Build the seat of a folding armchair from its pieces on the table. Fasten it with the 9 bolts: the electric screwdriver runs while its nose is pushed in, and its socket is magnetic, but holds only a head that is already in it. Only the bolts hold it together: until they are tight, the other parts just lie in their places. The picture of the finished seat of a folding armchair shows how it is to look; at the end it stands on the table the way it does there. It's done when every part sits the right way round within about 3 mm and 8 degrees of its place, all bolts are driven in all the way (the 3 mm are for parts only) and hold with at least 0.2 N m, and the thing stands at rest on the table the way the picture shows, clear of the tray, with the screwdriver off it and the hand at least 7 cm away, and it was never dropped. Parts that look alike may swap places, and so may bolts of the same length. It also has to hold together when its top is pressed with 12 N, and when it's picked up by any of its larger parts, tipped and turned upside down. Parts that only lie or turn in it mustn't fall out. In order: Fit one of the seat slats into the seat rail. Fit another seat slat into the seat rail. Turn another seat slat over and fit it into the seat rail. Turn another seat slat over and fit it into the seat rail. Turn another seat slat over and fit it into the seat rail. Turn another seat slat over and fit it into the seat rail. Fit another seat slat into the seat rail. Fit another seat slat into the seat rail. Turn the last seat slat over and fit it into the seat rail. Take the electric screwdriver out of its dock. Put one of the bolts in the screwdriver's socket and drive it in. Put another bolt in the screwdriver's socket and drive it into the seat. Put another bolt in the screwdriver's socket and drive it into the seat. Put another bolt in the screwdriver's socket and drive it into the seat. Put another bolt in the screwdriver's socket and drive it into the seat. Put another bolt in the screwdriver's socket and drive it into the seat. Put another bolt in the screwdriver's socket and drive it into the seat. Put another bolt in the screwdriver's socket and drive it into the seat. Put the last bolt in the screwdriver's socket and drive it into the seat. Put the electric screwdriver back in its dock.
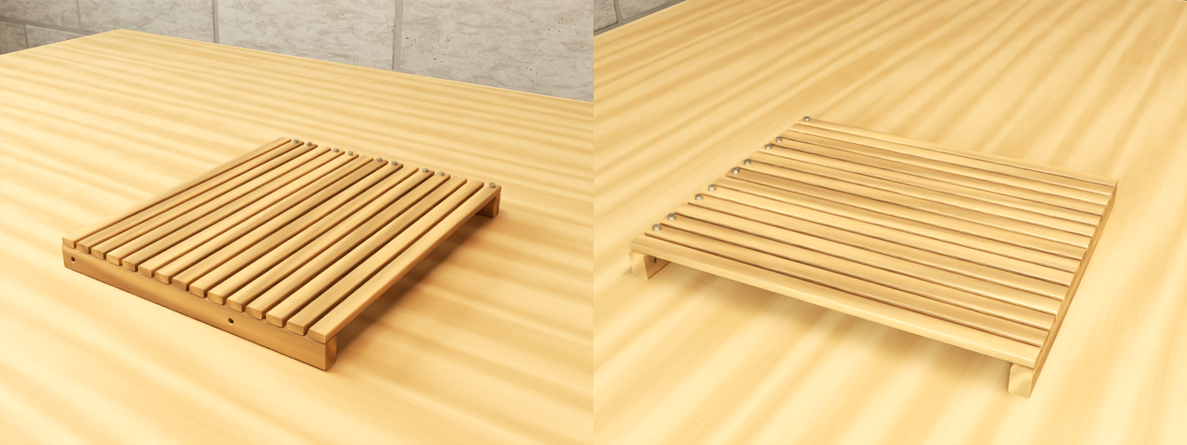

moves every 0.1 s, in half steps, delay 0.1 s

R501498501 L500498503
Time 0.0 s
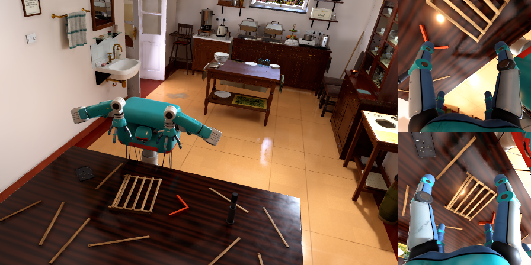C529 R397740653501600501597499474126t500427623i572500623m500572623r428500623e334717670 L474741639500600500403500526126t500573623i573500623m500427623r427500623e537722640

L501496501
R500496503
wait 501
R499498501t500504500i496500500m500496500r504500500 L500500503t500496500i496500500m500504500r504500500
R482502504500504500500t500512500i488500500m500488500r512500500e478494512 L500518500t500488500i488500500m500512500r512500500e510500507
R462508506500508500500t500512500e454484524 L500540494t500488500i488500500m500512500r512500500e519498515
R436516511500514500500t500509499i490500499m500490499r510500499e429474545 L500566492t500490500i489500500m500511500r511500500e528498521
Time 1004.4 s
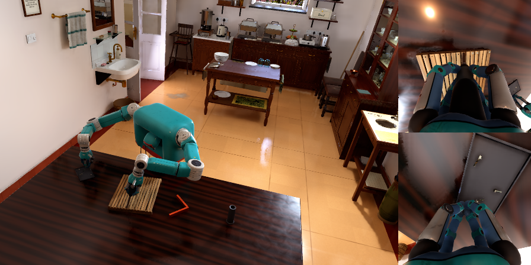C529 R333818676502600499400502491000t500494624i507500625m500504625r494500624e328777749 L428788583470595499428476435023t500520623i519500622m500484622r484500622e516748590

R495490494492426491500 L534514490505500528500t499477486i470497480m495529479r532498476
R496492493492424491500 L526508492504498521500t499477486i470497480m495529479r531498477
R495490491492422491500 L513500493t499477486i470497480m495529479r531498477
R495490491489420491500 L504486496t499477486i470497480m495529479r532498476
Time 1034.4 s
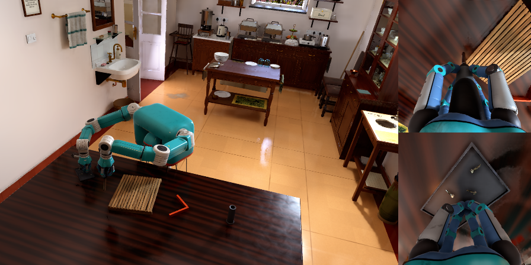C529 R334822665501600499586500551000t500494624i507500625m500504626r494500624e329773738 L389769595491599507518495598022t500520622i519500622m500484622r484500622e464732599

L521486458495500486500t499477486i468499478m494529480r530499479
L510492479497500491500t499477486i468499478m494529480r530499479
L504494493t499477486i468499478m494529480r530499479
Lt499477486i468499478m494529480r530499479
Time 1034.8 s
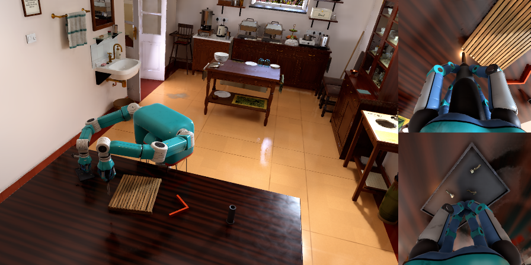C529 R334822665501600499586500551000t500494624i507500625m500504626r494500624e329773738 L394767584503600503517496598022t500520622i519500622m500484622r484500622e461730601

L501494501499500501500t499477486i468499478m494529480r530499479
Lt499477486i468499478m494529480r530499479
Lt499477486i468499478m494529480r530499479
Lt499477486i468499478m494529480r530499479
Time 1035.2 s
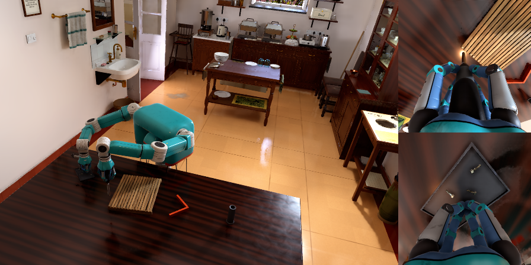C529 R334822665501600499586500551000t500494624i507500625m500504626r494500624e329773738 L394767584503600503517497598022t500520622i519500622m500484622r484500622e461730601

Lt499477487i468499478m494529480r530499479
Rt500513492i481500488m500480488r518500488 Lt499477487i468499478m494529480r530499479
Rt500506495i489500492m500490492r510500493 Lt499477486i468499478m494529480r530499479
Rt500497498i501500497m500504497r498500497 Lt499477486i468499478m494529480r530499479
Rt500493499i506500499m500511499r493500499 Lt499477486i468499478m494529480r530499479
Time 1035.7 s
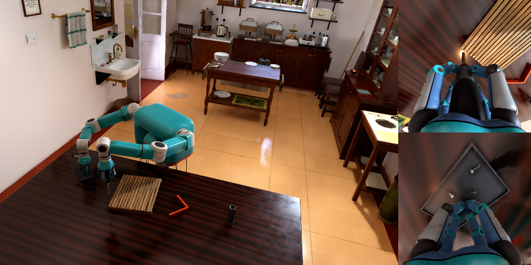C529 R334822665501600499586500551000t500493624i508500624m500504625r493500624e329773738 L394767584503600503517497598022t500520622i519500622m500484622r484500622e461730601

Rm500509499 Lt499477486i468499478m494529480r530499479
Ri504500500 Lt499477486i468499478m494529480r530499479
Rt500498500 Lt499477487i468499478m494529480r530499479
Lt499477487i468499478m494529480r530499479
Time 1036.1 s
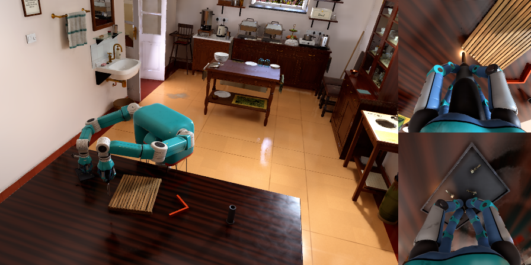C529 R334822665501600499586500551013t500487623i513500623m500513623r487500623e329773738 L394767584503600503517497598022t500520622i519500622m500484622r484500622e461730601

R501490501r499500500 Lt499477486i468499478m494529480r530499479
R501474501 Lt499477486i468499478m494529480r530499479
R501462501 Lt499477486i468499477m494529479r530499479
R501462501 Lt499477486i468499477m494529479r530499479
R503468500 Lt499477487i468499478m494529480r530499479
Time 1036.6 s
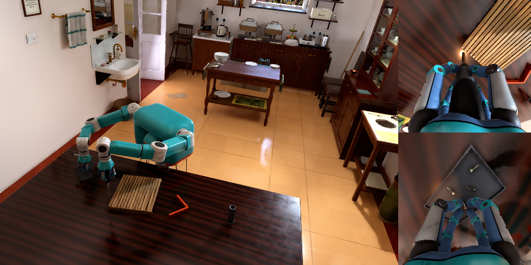C529 R334817665501600499586500551014t500486623i514500623m500514623r486500623e329771738 L394767584503600503517497598022t500520622i519500622m500484622r484500622e461730601

R501482501 Lt499477487i468499478m494529480r530499479
Lt499477486i468499477m494529479r530499479
Lt499477486i468499477m494529479r530499479
Lt499477486i468499477m494529479r530499479
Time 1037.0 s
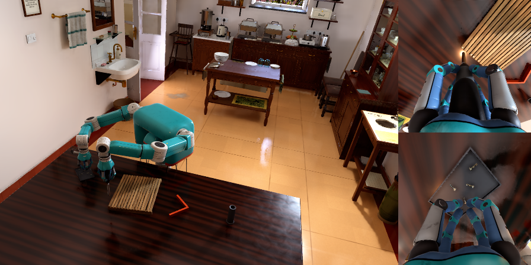C529 R334814665501600499586500551014t500486623i514500623m500514623r486500623e328769737 L394767584503600503517497598022t500520622i519500622m500484622r484500622e461730601

Lt499477487i468499478m494529480r530499479
Lt499477487i468499478m494528480r530499479
Lt499477486i468499477m494529479r530499479
Lt499477486i468499477m494529479r530499479
Lt499477487i468499478m494529480r530499479
R510496499t500502499i496500498m500496498r504500498 Lt499477487i468499478m494528480r530499479
R523496495t500505498i491500496m500491496r509500496 Lt499477486i468499477m494528479r530499479
R531498492t500508496i488500494m500487493r512500494 Lt499477486i468499477m494529480r530499479
R531500492i490500495r510500495 Lt499477486i468499477m494528480r530499479
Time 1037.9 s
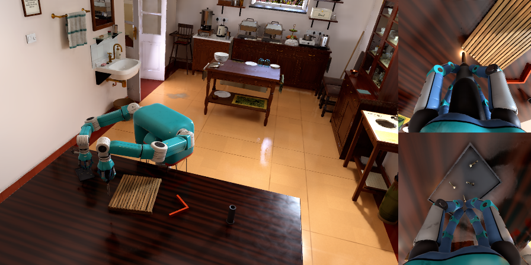C529 R336814665501600499586500551011t500487622i512500622m500512622r488500622e329770737 L394767584503600503517497598022t500520622i519500622m500484622r484500622e461730601

R524498494t500496502i506500503m500505503r495500503 Lt499477486i468499477m494528480r530499479
Ri506500503r494500503 Lt499477486i468499477m494528480r530499479
Rt500497502 Lt499477486i468499477m494528480r530499479
R501498501 Lt499477486i468499477m494528480r530499479
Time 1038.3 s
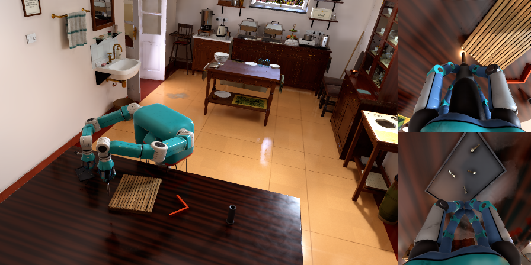C529 R341814663501600499586500551009t500488622i510500622m500511622r490500622e330770735 L394767584503600503517497598022t500520622i519500622m500484622r484500622e461730601

Rm500501500 Lt499477486i468499477m494528480r530499479
Lt499477486i468499477m494528480r530499479
Lt499477486i468499477m494528480r530499479
Lt499477486i468499477m494528480r530499479
Lt499477486i468499477m494528480r530499479
Lt499477486i468499477m494528480r530499479
Lt499477486i468499477m494528480r530499479
Lt499477486i468499477m494528480r530499479
Lt499477486i468499477m494528480r530499479
Lt499477486i468499477m494528480r530499479
Lt499477486i468499477m494528480r530499479
Lt499477486i468499477m494528480r530499479
Lt499477486i468499477m494528480r530499479
Lt499477486i468499477m494528480r530499479
Lt499477486i468499477m494528480r530499479
Lt499477486i468499477m494528480r530499479
Lt499477486i468499477m494528480r530499479
Lt499477486i468499477m494528480r530499479
Lt499477486i468499477m494528480r530499479
Lt499477486i468499477m494528480r530499479
Lt499477486i468499477m494528480r530499479
Lt499477486i468499477m494528480r530499479
Lt499477486i468499477m495528480r530499479
Lt499477486i468499477m495528480r530499479
Lt499477486i468499477m495528480r530499479
Lt499477486i468499477m495528480r530499479
Lt499477486i468499477m495528480r530499479
Lt499477486i468499477m495528480r530499479
R493502504500490500500 Lt499477486i468499477m495528480r530499479
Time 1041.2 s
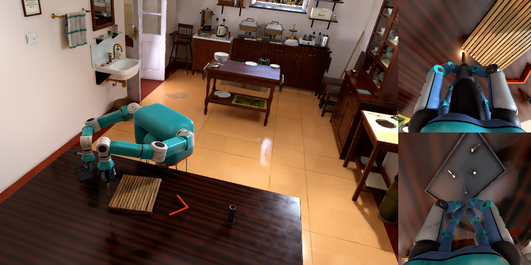C529 R341814663501600499586500551012t500487623i512500623m500513623r488500623e330770735 L394767584503600503517497598022t500520622i519500622m500484622r484500622e461730601

R483508505500474500500 Lt499477486i468499477m495528480r530499479
R474516508500462500500 Lt499477486i468499477m495528480r530499479
R470520509500456500500 Lt499477486i468499477m495528480r530499479
R476518509500464500500 Lt499477486i468499477m495528480r530499479
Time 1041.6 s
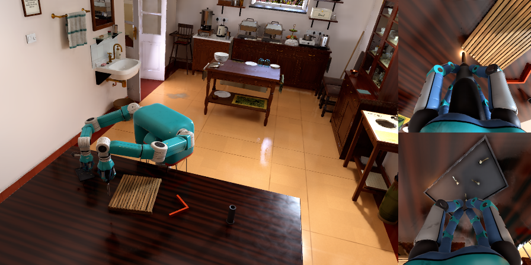C529 R337817664501600500573500568012t500487623i512500623m500513623r488500623e329770736 L394767584503600503517497598022t500520622i519500622m500484622r484500622e461730601

R489514505500480500500 Lt499477486i468499477m495528480r530499479
R496514501 Lt499477486i468499477m495528480r530499479
R500514500 Lt499477486i468499477m495528480r530499479
R501508499 Lt499477486i468499477m495528480r530499479
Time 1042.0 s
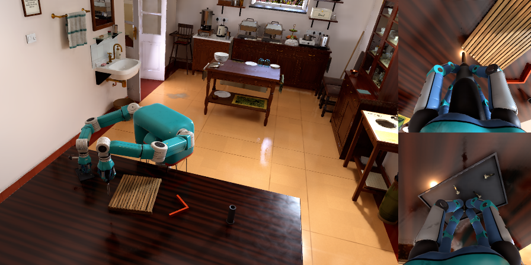C529 R334821665501600500564499577012t500487623i512500623m500513623r488500623e329771737 L394767584503600503517497598022t500520622i519500622m500484622r484500622e461730601

Lt499477486i468499477m495528480r530499479
R501498501 Lt499477487i468499477m495528481r530499479
Lt499477487i468499477m495528481r530499479
Lt499477486m495528480r530499479
Lt499477486i468499477m495528480r530499479
Lt499477486m495528480r530499479
Lt499477487m495528481
R501498501 Lt499477487m495528481
R501500501 Lt499477486m495528480
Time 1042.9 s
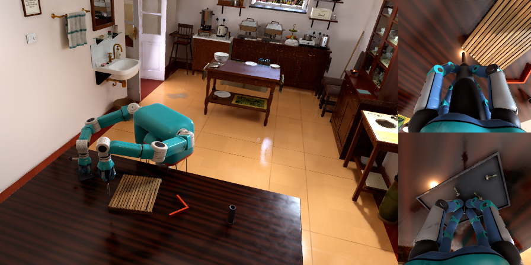C529 R334822665501600500564500577012t500487623i512500623m500513623r488500623e329772737 L394767584503600503517497598022t500520622i519500622m500484622r484500622e461730601

R501502501 Lt499477486m495528480
Rt500505500i496500500m500495500r504500500 Lt499477486m495528480
R501500501 Lt499477486m495528480
R501502501t500505500i495500500m500495500r505500500 Lt499477486m495528480
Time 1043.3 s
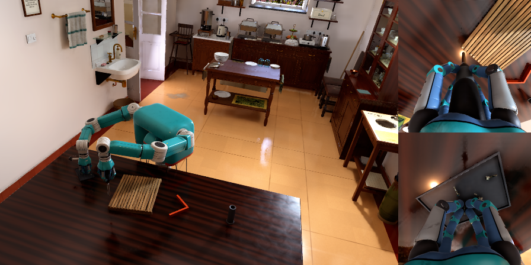C529 R334823665501600500564500577007t500490623i511500623m500511623r489500623e329772737 L394767584503600503517497598022t500520622i519500622m500484622r484500622e461730601

Rt500505500i495500500m500495500r505500500 Lt499477486m495528480
Rt500505500i495500500m500495500r505500500 Lt499477486m495528480
Ri494500500m500495500r506500500 Lt499477486m495528480
Rt500506497i492500496m500493496r507500496 Lt499477486m495528480
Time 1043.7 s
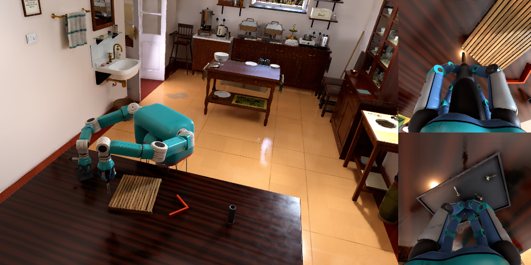C529 R334822665501600500564500577000t500493624i508500624m500507624r492500624e329772737 L394767584503600503517497598022t500520622i519500622m500484622r484500622e461730601

R501502501t500511494i485500492m500485492r515500492 Lt499477486m495528480
Rt500515491i479500487m500480487r520500487 Lt499477486m495528480
R503496503 Lt499477486m495528480
R503498503 Lt499477486m495528480
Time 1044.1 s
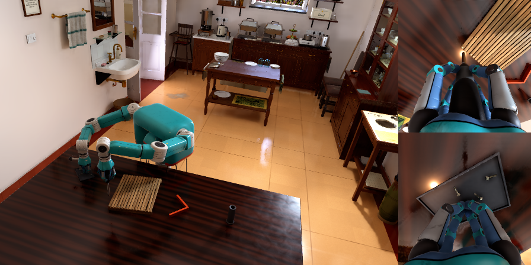C529 R334822665501600500564500577000t500494624i507500624m500505624r494500624e329772737 L394767584503600503517497598022t500520622i519500622m500484622r484500622e461730601

R501504501 Lt499477486m495528480
R501506501 Lt499477486m495528480
R501500501 Lt499477486m495528480
Lt499477486m495528480
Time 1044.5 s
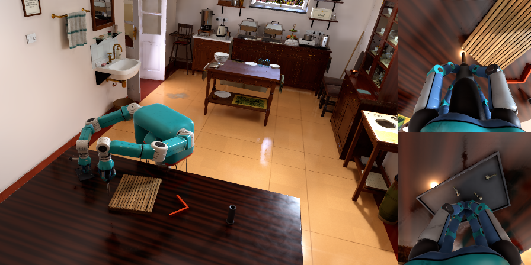C529 R334822665501600500564500577000t500494624i507500624m500505624r494500624e329772737 L394767584503600503517497598022t500520622i519500622m500484622r484500622e461730601

Lt499477486m495528480
Lt499477486m495528480
Lt499477486m495528480
Lt499477486m495528480
Lt499477486m495528480
Lt499477486m495528480
Lt499477486m495528480
Lt499477487i467500476m495528481
Lt499477487m495528481
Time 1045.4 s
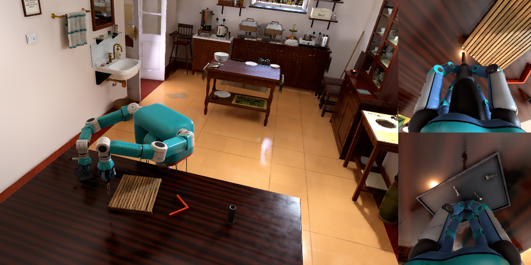C529 R334822665501600500564500577000t500494624i507500624m500505624r494500624e329772737 L394767584503600503517497598022t500520622i519500622m500484622r484500622e461730601

Lt499477486m495528480
Lt499477486m495528480
Lt499477487m495528481
Lt499477487m495528481
Lt499477487m495528481
Lt499477487m495528481
Lt499477486m495528480
Lt499477486m495528480
Lt499477487m495528481
Lt499477487m495528481
Lt499477487m495528481
Lt499477487m495528481
Lt499477487m495528481
Lt499477487m495528481
Lt499477487m495528481
Lt499477487m495528481
Lt499477487m495528481
Lt499477487m495528481
Lt499477487m495528481
Lt499477487m495528481
R501498501 L498496510500500503500t499477487m495528481
R501488501 L491498525501498507500t499477487m495528481
R500484500 L483498546504496513500t499477487m495528481
R500480500499500499500 L473500567505492520500t499477487m495528481
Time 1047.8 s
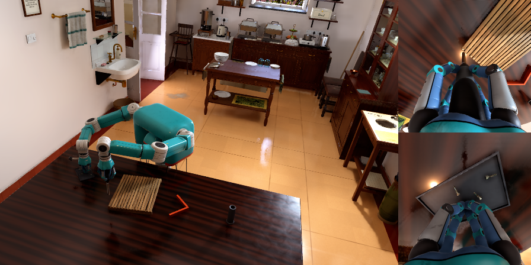C529 R334822665501600500564499577000t500494624i507500624m500505624r494500624e329772737 L393767586500600503517497599022t500520622i519500622m500484622r484500622e462730601

R497480503497504494500 L468504583508490526500t499477487m495528481
R491478503495510486500 L468506591509490527500t499477487m495528481
R487478504495516477500 L468506594509490527500t499477487m495528481
R483478505495518472500 L468504594512490527500t499477487m495528481
